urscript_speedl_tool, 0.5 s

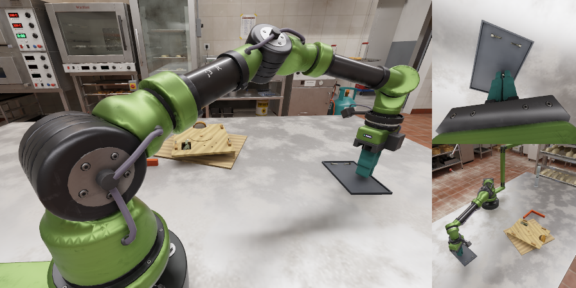R 382 288 440, 0 100 0, 87 0 50, 6. Camera 314, -1 43 90, 100 1 0

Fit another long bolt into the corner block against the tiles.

speedl(in_tool([0.002, 0.003, 0.013, 0.00, 0.00, -0.45]), a=5)
rq_move(246)
